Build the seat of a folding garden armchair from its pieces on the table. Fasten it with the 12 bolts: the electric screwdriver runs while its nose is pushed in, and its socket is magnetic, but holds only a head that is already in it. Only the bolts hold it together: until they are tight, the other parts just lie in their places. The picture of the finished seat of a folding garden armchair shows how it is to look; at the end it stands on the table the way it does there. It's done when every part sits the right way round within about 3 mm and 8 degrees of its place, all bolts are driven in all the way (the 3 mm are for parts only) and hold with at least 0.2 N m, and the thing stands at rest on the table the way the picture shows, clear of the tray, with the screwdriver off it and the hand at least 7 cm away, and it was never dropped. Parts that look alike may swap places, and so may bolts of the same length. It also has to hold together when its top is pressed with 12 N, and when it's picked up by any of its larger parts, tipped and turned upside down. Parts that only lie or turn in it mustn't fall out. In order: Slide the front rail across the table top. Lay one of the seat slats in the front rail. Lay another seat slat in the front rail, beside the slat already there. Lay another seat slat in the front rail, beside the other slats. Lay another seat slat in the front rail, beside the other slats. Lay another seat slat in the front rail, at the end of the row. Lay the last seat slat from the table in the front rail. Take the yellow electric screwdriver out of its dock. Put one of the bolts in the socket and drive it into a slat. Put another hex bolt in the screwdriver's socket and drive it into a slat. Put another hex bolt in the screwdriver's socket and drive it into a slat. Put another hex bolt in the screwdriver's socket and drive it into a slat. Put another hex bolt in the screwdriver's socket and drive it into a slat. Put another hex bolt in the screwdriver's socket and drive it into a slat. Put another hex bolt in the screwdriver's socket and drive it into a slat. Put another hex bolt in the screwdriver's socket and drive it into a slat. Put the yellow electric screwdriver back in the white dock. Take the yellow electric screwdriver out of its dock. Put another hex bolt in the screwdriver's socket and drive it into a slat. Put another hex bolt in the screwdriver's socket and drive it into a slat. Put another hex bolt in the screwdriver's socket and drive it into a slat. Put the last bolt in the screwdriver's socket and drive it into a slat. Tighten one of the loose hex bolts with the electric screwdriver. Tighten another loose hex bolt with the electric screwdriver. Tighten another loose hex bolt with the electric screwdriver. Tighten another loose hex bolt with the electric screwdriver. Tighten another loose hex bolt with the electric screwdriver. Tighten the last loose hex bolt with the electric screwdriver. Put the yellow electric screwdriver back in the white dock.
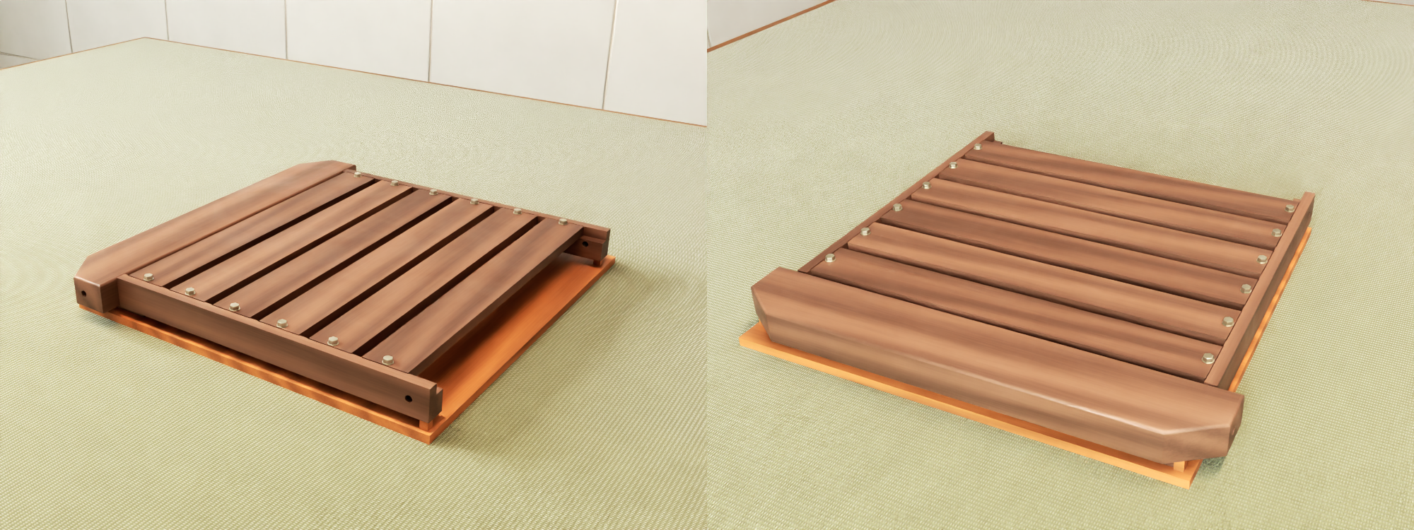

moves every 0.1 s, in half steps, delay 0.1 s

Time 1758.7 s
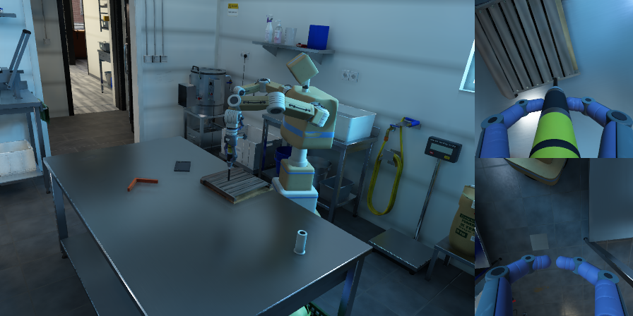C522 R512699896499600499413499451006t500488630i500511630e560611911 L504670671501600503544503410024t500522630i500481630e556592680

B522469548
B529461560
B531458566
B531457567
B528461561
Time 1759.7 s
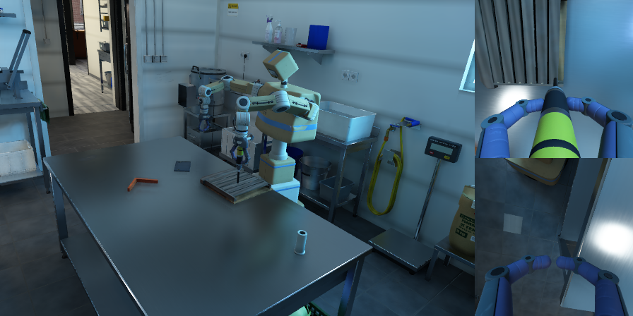C522 R451700880500600499433500426006t500488630i500511630e492611910 L516670664500600503570503429024t500522630i500481630e564592689

B497496524
B496494534
B495492545
B494490554
B493488562
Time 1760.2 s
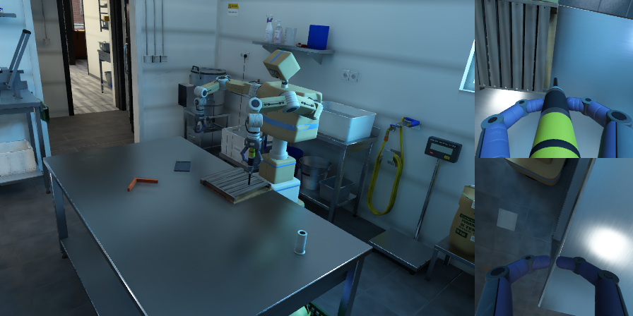C522 R443700867500600499442499418006t500488630i500511630e482611903 L533669661499600503578502438024t500522630i500481630e575592691

B492486568
B492485576
B492485579
B491484583
B491483584
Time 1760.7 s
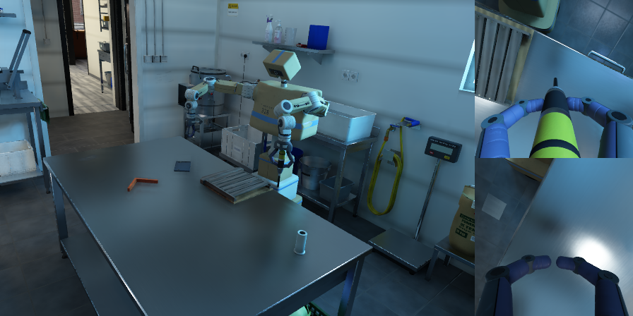C522 R432699840500600499463499407006t500488630i500511630e460611882 L568669660498600503591503458024t500522630i500481630e603592700

B491484582
B491484582
B492485578
B492485573
B493487565
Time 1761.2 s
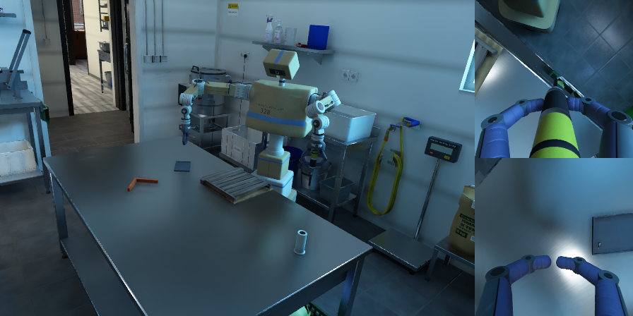C522 R428699799500600499494499400006t500488630i500511630e442611850 L614669672497600502599503489024t500522630i500481630e633592719

B494489558
B495490550
B495492541
B496494531
B498496520
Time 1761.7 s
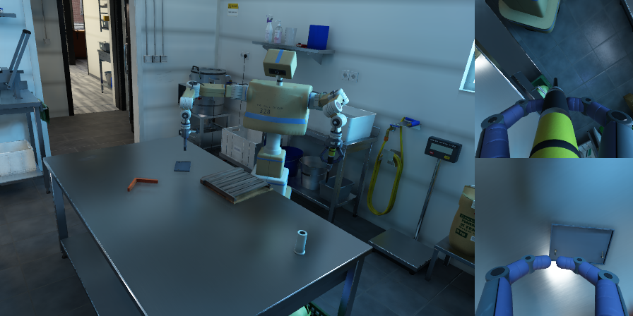C522 R431700776501600499513499401006t500488630i500511630e436611827 L638669685497600502600503508024t500522630i500481630e649592737

hold
hold
hold
hold
hold
hold
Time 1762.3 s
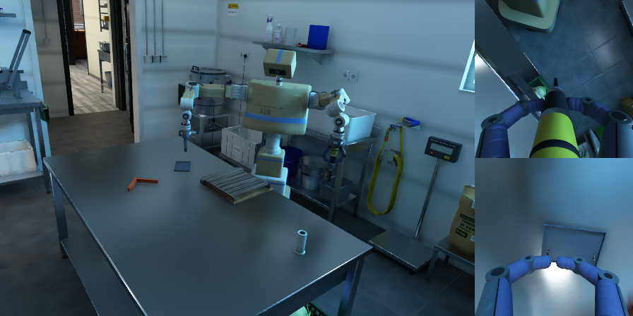C522 R432700773501600499516499401006t500488630i500511630e435611823 L641669687497600502599503510024t500522630i500481630e651592740

hold
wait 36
R499500503 L497496507500502500500
R490512504506502501500 L479498516500510504500
R479526504513502501500 L455498526499520510500
R467538504518502503500 L434496535498528515500
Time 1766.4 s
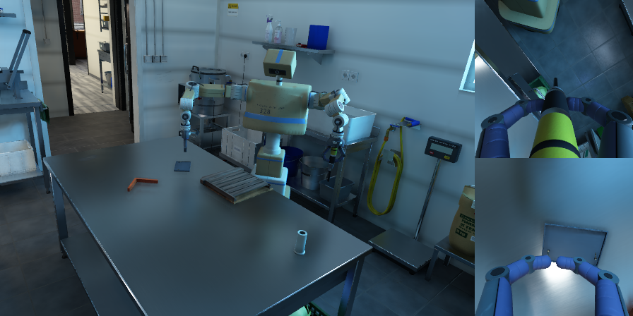C522 R431701773500600501515501401006t500488630i500511630e435611822 L639670688496600502600504507024t500522630i500481630e652592740

R463546505519502504500 L421494540499534517500
R470546505515502505500 L415496545497538518500
R482540505509502504500 L413496546496538519500
R490536504 L413496546497538521500
R497534502501500502500 L414496543497538521500
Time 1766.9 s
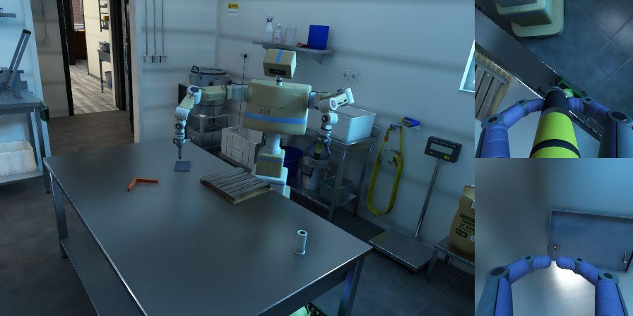C522 R424712774499599514513514402006t500488630i500511630e440616807 L620670696484599503597516480024t500522630i500481630e659591742

R499530503501500502500 L411498540494538520500
R499524503 L409500539491536520500e487508494
L411498540491536520500
R502502503 L413496541490536521500
L412496544488536522500
